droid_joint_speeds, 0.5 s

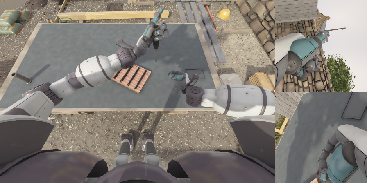R joints 61 72 -99 132 -25 -55 -158, 513 -221 135, 63 70 -32, 54 -70 -47, 0, tips 24 49 133, 28 65 135, 9 56 78. L joints 51 35 -63 116 37 14 121, 530 -146 438, -30 -81 50, -93 36 1, 0, tips 84 -118 98, 31 -44 81, 7 -42 72. Torso joints 533. Base. Head 0 68. Camera 130 0 724, 38 0 -93, 0 -100 0

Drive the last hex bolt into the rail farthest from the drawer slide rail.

[-0.05, -0.05, -0.04, -0.14, -0.77, 0.38, 0.12, 1.00, 0.000, 0.000, 0.000, 0.000, 0.000, 0.000, 0.000, 0.000, 0.000, -0.05, -0.05, 0.12, 0.10, 0.08, -0.13, 0.00, 1.00, 0.000, 0.000, 0.000, 0.000, 0.000, 0.000, 0.000, 0.000, 0.000, 0.002, 0.000, 0.000, 0.000, 0.00, 0.00]
